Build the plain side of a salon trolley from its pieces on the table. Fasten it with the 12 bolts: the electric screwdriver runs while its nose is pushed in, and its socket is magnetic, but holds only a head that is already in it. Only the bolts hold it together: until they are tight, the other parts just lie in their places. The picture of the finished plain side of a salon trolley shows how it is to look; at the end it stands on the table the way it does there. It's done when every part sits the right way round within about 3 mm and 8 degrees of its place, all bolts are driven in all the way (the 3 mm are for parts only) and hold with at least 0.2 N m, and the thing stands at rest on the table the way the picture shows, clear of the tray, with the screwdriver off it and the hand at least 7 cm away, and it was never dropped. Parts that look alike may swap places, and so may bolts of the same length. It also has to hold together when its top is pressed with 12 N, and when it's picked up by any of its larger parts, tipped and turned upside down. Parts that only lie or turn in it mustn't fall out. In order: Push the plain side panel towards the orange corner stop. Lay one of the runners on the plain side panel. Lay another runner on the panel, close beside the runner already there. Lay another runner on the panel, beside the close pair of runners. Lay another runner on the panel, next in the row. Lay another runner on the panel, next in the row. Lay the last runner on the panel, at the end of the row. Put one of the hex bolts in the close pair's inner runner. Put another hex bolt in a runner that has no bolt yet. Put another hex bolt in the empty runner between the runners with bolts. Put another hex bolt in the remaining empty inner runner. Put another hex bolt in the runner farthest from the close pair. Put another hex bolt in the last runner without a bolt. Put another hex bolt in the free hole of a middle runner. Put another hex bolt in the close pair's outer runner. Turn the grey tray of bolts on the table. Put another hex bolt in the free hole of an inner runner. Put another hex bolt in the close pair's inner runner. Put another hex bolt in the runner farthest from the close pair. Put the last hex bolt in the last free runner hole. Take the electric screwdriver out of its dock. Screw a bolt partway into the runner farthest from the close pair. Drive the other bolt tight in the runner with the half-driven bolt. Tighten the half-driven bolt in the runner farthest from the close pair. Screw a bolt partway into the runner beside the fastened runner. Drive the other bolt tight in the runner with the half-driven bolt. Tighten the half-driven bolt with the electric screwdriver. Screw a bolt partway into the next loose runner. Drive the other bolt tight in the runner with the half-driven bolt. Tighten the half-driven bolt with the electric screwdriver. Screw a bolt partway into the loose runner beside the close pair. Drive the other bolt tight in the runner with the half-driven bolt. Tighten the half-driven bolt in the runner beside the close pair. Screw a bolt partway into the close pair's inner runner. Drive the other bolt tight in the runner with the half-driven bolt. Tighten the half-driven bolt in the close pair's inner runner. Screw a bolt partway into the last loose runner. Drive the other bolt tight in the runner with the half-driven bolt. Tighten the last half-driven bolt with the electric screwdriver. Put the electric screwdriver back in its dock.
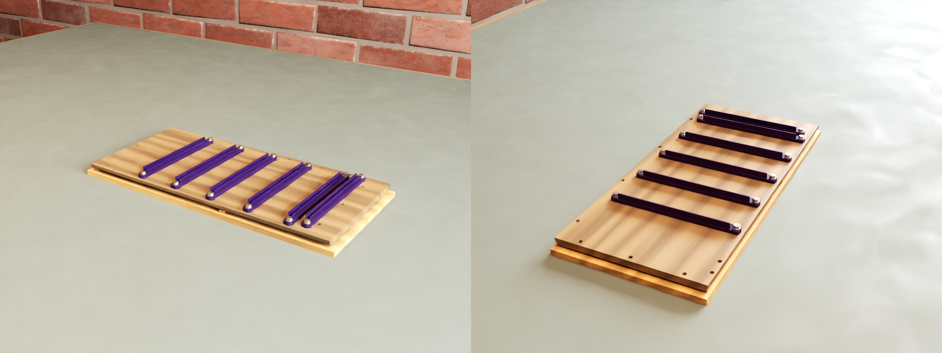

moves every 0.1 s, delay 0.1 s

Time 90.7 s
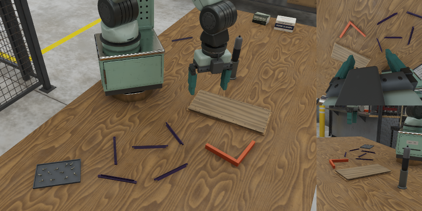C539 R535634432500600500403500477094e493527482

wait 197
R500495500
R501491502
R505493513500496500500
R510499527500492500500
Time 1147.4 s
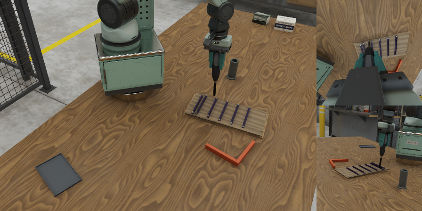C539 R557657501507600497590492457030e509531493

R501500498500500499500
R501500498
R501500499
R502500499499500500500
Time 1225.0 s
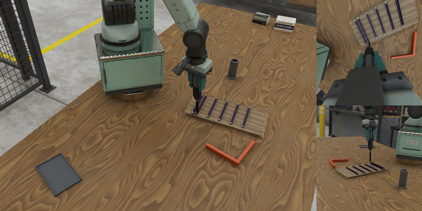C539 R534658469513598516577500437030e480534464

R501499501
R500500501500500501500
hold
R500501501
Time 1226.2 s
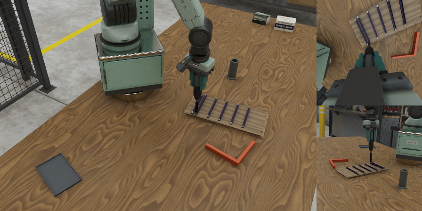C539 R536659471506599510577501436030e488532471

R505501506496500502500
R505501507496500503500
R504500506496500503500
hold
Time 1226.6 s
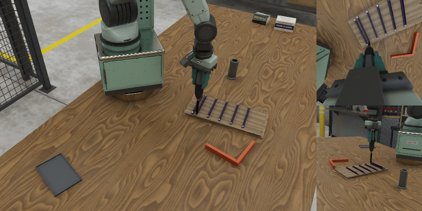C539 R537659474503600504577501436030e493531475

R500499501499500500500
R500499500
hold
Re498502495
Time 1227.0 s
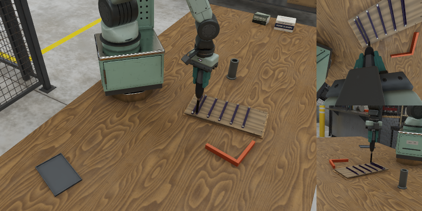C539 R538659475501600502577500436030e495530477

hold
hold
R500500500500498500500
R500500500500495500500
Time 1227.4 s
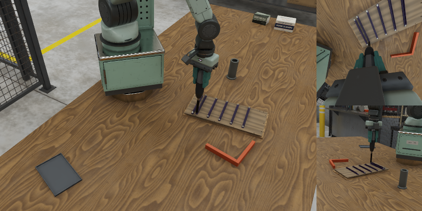C539 R538659475501600502577500437030e494531476

R500499500500493500500
R500499500500492500500
R500500500500491500500
R500500500500491500500
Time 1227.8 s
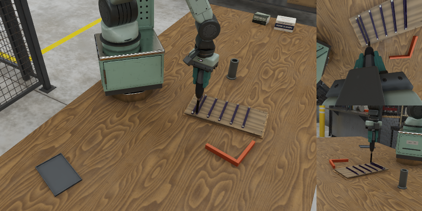C539 R538659475501600502583500444030e494531475

R500499500500492499500
R500499500500492499500
R500500500499493500500
hold
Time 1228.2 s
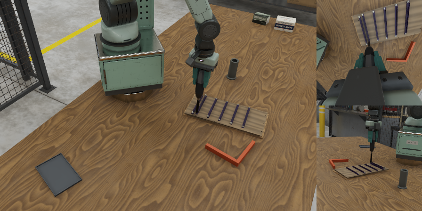C539 R538659475501600502589500455030e493532473

hold
hold
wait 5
R500502500
R500503500
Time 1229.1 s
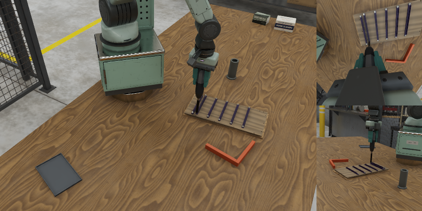C539 R538659475501600502591500458030e493532473

R500503500
R500503499
hold
hold
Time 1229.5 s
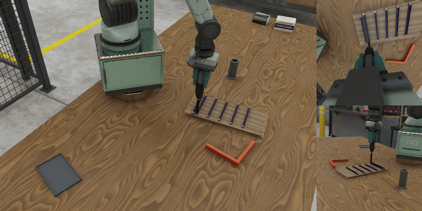C539 R538659475501600502591500458030e493532473

R500502500
hold
hold
hold
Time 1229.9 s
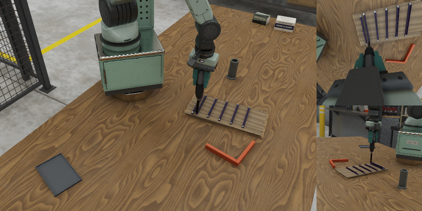C539 R538659475501600502591500458030e493532473

hold
hold
hold
hold
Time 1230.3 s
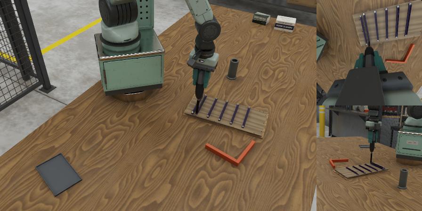C539 R538659475501600502591500458030e493532473

hold
hold
hold
R500501500
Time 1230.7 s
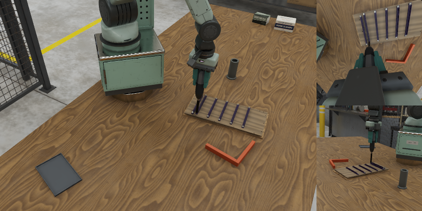C539 R538660475501600502591500458030e493532473

R500499500
hold
hold
hold
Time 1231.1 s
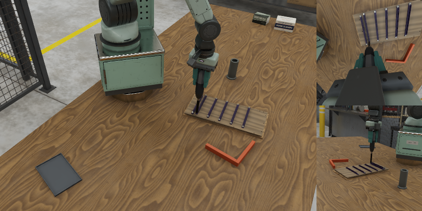C539 R538659475501600502591500458030e493532473

hold
hold
hold
hold
hold
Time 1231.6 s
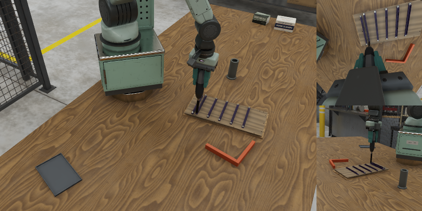C539 R538659475501600502591500458030e493532473

R500500499500500500500
R502500498501500501500
R504501497503500503500
R509502491507500507500
R513503486511500510500
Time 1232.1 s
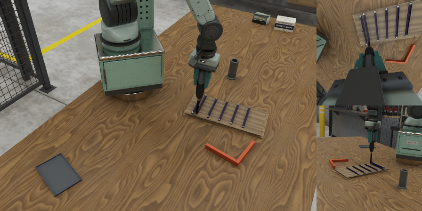C539 R539659474498600504591503458030e493533471

R515504483514500512500
R516506483514500512500
R514506485512501511500
R512506488510500509500
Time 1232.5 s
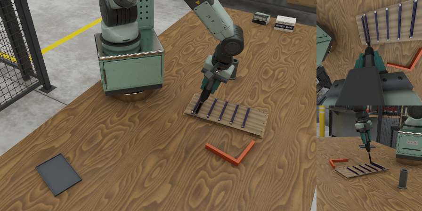C539 R545660467480595524588528461030e497548456

R507504493506500505500
R503501497
R501498499
R501495500
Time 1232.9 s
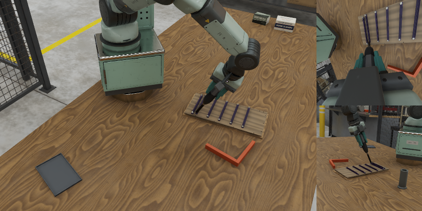C539 R548662464472590533584540464030e502557452

R498492503497500498500
R495490506495500496500
R495491510494500494500
R497494514494500494500
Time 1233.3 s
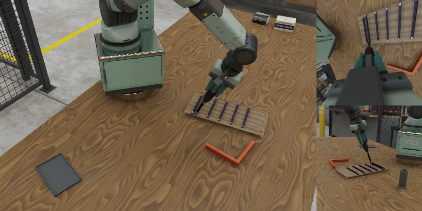C539 R547659466476593528586533462030e498550455

R502495525493500493500
R508495538492500492500
R511496545492500493500
R512496545493500493500
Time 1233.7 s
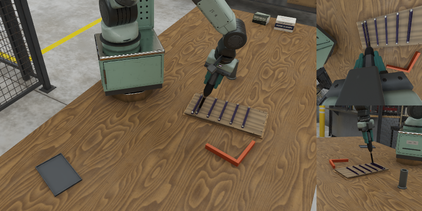C539 R548658476486597519589521459030e499543463

R512496544493500493500
R510496543493500492500
R506497536493500492500
R501498524494500494500
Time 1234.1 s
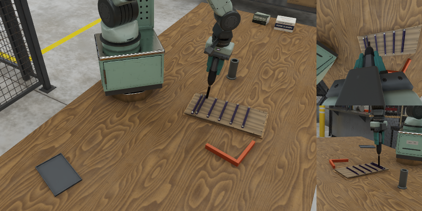C539 R553656497499600506590504458030e505533483

R499499512496500497500
hold
hold
hold
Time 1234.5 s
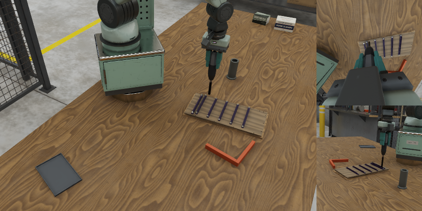C539 R553656502503600501590498457030e506531488

Re501498505
hold
hold
hold
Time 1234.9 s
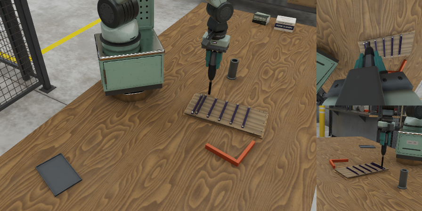C539 R553656501503600501590498457030e506531489

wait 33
R499499501
R499500501500500501500
R499500501
R499500501500500501500
hold
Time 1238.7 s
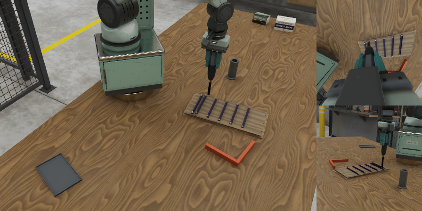C539 R553657502502600501590499457030e507531489

R499500501500500501500
R499500501
R499500501500500501500
R499500501
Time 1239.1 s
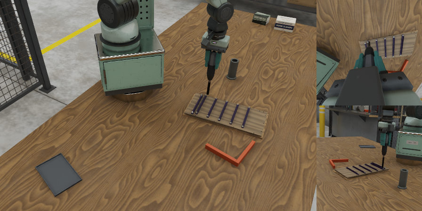C539 R553657502501600501590500457030e507531489

R499500501500500501500
R498500501
hold
R499500501500500501500
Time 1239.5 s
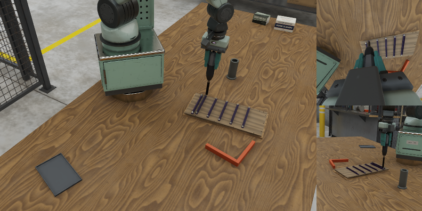C539 R552657503499600501590501457030e508532489

hold
R500500501
R500501500
R500502500
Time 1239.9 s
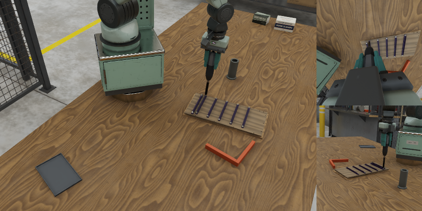C539 R552658503498600501590502457030e508532489

R499502500
R498501499500500499500
R496502499501500498500
R497502499501500498500
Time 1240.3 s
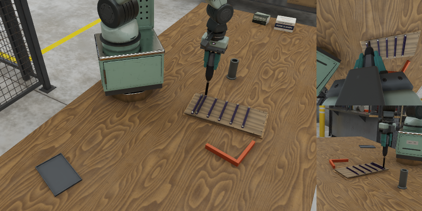C539 R552658503499600501590501457030e508532489

hold
R500501500
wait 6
R500502499
hold
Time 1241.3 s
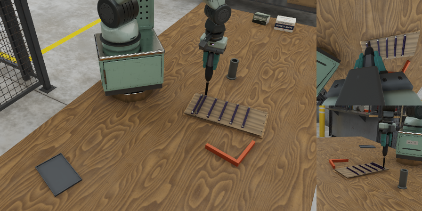C539 R551658503501600502590500457030e507531488

R500503500
R500504500
hold
R500503501
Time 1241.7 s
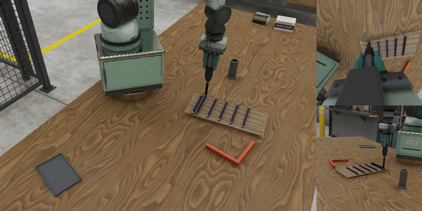C539 R551659503501600502591500457030e508532488

hold
R500503500
hold
hold
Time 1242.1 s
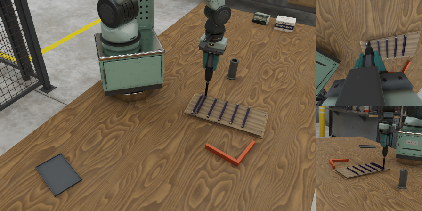C539 R551659503501600502591500458030e508532488

hold
hold
hold
hold
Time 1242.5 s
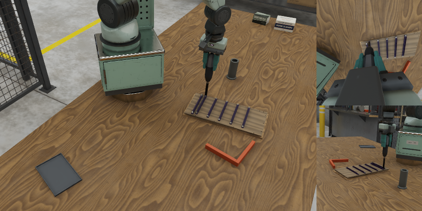C539 R551659503501600502591500458030e508532488

hold
hold
hold
hold
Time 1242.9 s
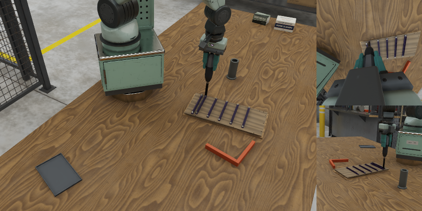C539 R551659503501600502591500458030e508532488

hold
hold
hold
hold
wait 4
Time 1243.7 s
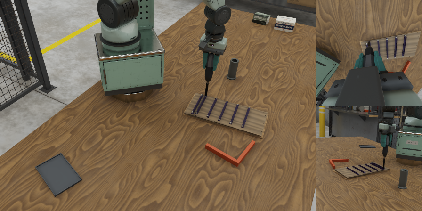C539 R551659503501600502591500458030e508532488

hold
R500500500
hold
R500500500
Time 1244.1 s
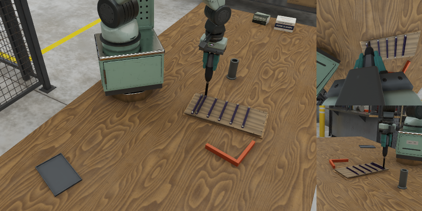C539 R551659503501600502591500458030e508532488

hold
hold
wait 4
R500503500
R500506500
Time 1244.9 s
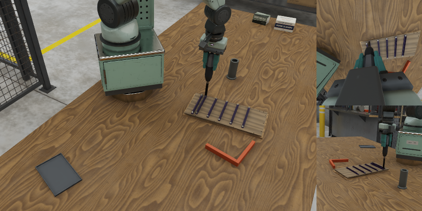C539 R551659503501600502591500457030e508532488

hold
hold
hold
hold
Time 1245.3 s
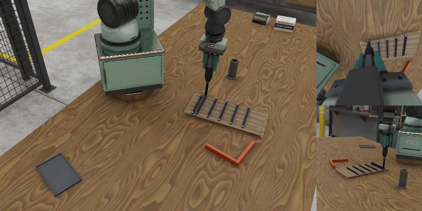C539 R551660503501600502591500458030e509532488

R499504499
hold
hold
R500503500
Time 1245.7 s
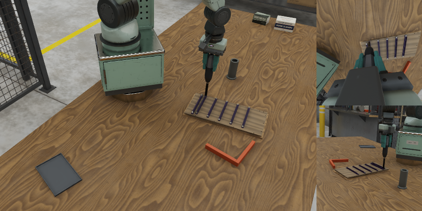C539 R551660503501600503591500458030e509532488

hold
hold
R500504500
hold
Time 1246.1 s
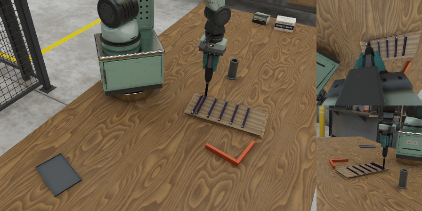C539 R551660503501600502591500458030e509532488

hold
hold
hold
hold
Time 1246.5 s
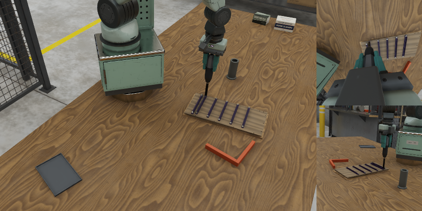C539 R551660503501600502591500458030e509532488

R499504500
hold
hold
hold
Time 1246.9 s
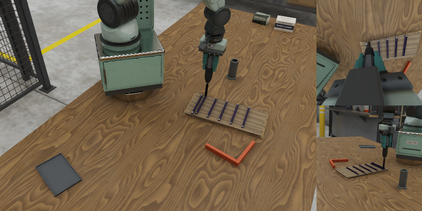C539 R551660503501600502591500457030e509532488

hold
hold
R500504500
hold
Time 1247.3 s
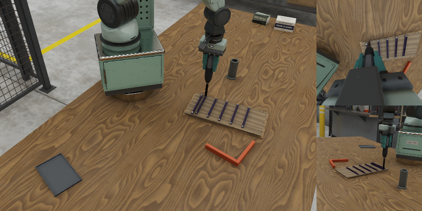C539 R551661503501600502591500457030e509532488

hold
hold
hold
hold
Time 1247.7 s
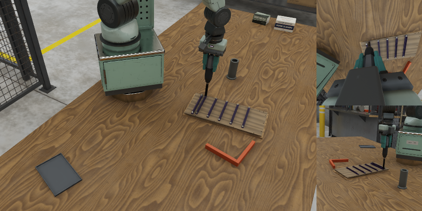C539 R551661503501600502591500457030e509533488

hold
hold
hold
R500504500
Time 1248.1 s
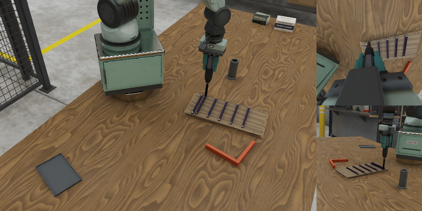C539 R551661503501600502591500457030e509533488

hold
hold
hold
hold
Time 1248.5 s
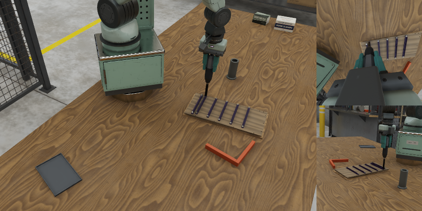C539 R551661503501600502591500458030e509533488

hold
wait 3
R502504500500500502500
R509503500500500507500
R515503499500500512500
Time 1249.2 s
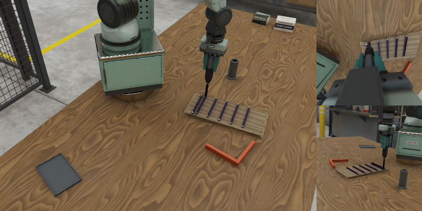C539 R552661503498600502591503458030e510533488

R520504499501500515500
R523506499501500517500
R524507499501500518500
R520508499501500515500
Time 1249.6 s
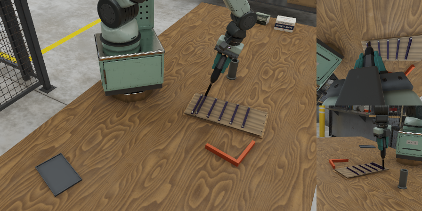C539 R561661502472596503587527458030e521545483

R514506499501500510500
R508504500500500505500
hold
R501500500
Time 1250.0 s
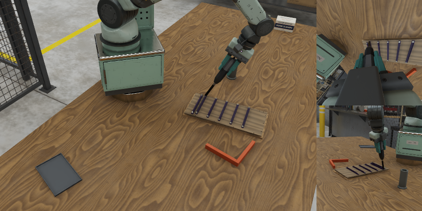C539 R566663502458591504582540458030e531556484

R501497500
R500493500500500498500
R495490500500500495500
R491489499500500493500
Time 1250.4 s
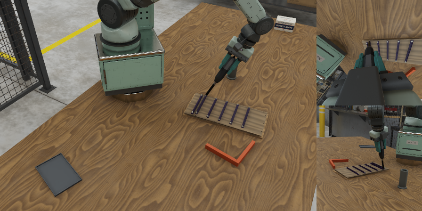C539 R565661502462592504583536458030e528553483

R488489495500500492500
R485491488500500492500
R480492476499500491500
R476492466499501490500
